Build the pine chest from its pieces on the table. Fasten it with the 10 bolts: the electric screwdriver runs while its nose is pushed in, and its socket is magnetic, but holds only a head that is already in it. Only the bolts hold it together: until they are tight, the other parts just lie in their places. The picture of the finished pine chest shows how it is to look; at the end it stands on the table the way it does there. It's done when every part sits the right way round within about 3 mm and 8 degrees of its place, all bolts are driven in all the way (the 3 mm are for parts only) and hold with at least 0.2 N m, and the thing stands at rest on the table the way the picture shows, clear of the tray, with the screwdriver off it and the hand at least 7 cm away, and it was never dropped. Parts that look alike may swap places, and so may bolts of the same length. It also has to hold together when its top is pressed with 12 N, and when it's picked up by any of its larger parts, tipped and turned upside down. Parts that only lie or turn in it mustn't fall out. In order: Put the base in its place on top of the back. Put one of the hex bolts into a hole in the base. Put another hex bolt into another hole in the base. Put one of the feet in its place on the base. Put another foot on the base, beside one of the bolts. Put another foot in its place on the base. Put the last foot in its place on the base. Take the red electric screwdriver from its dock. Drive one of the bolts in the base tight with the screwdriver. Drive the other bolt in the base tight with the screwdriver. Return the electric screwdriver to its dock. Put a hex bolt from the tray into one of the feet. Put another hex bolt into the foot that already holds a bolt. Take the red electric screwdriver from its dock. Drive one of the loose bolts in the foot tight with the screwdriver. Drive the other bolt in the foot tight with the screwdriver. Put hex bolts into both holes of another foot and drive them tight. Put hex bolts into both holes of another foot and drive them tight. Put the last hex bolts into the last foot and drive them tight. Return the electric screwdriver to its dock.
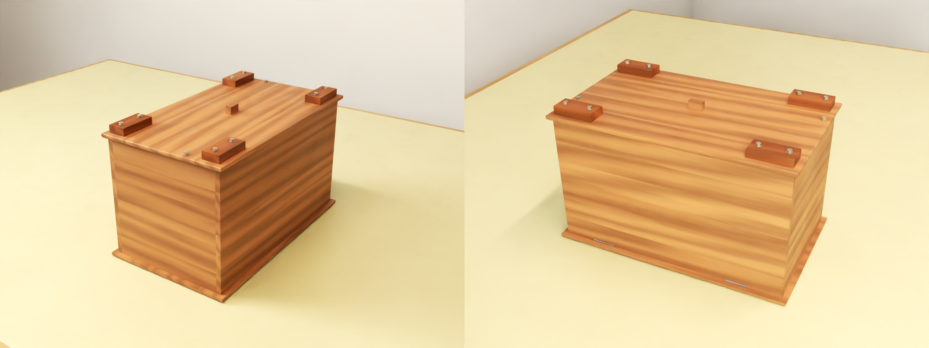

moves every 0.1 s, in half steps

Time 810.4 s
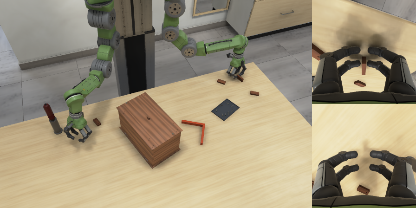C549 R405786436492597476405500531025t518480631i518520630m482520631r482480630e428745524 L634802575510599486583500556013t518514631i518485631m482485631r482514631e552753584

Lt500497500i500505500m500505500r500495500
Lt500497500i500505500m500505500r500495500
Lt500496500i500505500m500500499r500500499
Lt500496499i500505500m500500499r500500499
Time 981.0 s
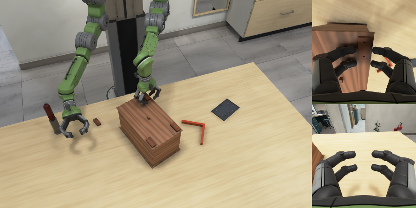C549 R410762424535526410407500464033t518475631i518524630m482525631r482476630e406720552 L493757480507600497579496562034t518525631i518475631m482476630r482524630e499694559

hold
hold
hold
Li500499501
hold
hold
hold
hold
Li500499501
Li500499502
hold
hold
hold
hold
hold
hold
hold
Li500498501
hold
hold
hold
hold
hold
hold
hold
Li500498500
hold
hold
Li500499501
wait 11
Li500499501
Li500499502
hold
hold
hold
hold
hold
hold
hold
hold
hold
hold
Li500498500
hold
hold
hold
Li500499501
hold
hold
hold
hold
hold
hold
hold
hold
Li500499501
Li500499502
hold
hold
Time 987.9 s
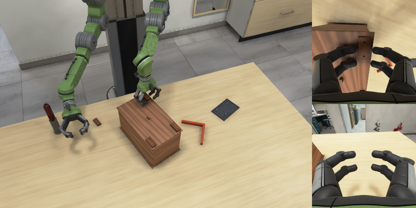C549 R410762424535526410407500464033t518475631i518524630m482525631r482476630e406720552 L493757480507600497579496562034t518525631i518475631m482476630r482524630e499694559

hold
hold
hold
hold
Li500499501
hold
hold
hold
hold
hold
Li500498500
hold
hold
hold
Li500499501
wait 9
R501498504 L501498504
R503500509506498503500 L501490504i500499501
R505506517513496506500i500501500e500490500 L503480507i500499501e500500498
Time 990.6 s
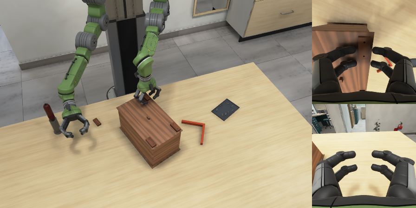C549 R410762425535526410407500464033t518475631i518524630m482525631r482476630e406720553 L493757480507600497579496562034t518525631i518474631m482476630r482524630e499694559

R509512530523492510500e501484506 L512464512502494502500i500501500e506506501
R513522547534488516500t500499500m500501500r500499500e504480511 L527456521501484504500e515512505
R516526561543486521500e506480513 L549454532501474506500e528514513
R521536572549486524500i500501500e510488512 L570466544503466507500
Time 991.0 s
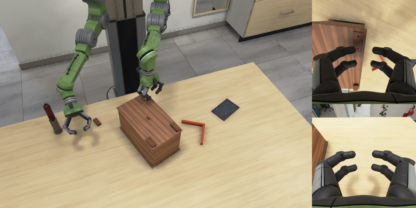C549 R413767433538550422410500456034t518475631i518525631m482525631r482475630e407716556 L498749484505600498572498569034t518525631i518475631m482476630r482524630e503696562

R522546579550486526500e513498510 L587482553505460509500e548508530
R521552580548486528500e515508505 L594496558505460509500
R521556580548486528500r500499500e516518501 L597512561505464509500
R524552579546486530500e519518495 L596518560503468507500
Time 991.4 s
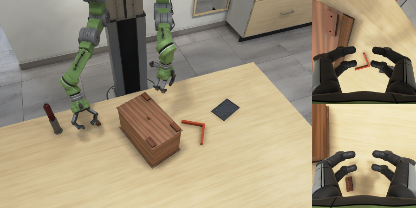C549 R418778450532579447415500448035t518474630i518526631m482526631r482475630e411718559 L517747494499600500551500586034t518525631i518475631m482476630r482524630e513699570

R524556579547484532500 L596526560503470507500
R523554573547484532500e523504473 L594526560503470507500
R518550562543486531500 L592530558503472507500
R516546549536486526500e522506465 L592534556503474507500
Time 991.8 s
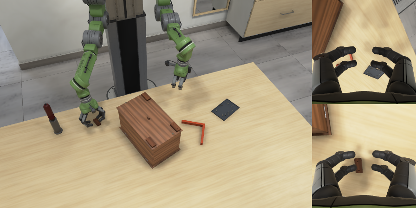C549 R421791465516596478421500439036t518474631i518526631m482526631r482474630e415720556 L536754506494600501531501595034t518525631i518475631m482476630r482524630e522706579

R511530530525490518500 L592530556501474506500
R507520519516494511500e512510478 L592532560501474506500
L590530559501476506500
R501502506502498502500 L588532559501476504500
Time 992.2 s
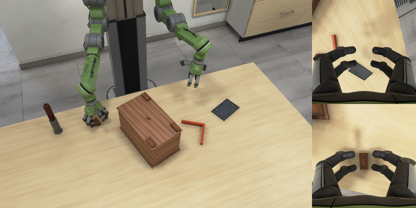C549 R423796470508599492424501435036t518474631i518526631m482526631r482474630e417721552 L555761517489599500513502599034t518525631i518475631m482476630r482524630e530711587

L588532555501476504500
L586540555501474504500
L587542553499474506500
L587544553499474506500
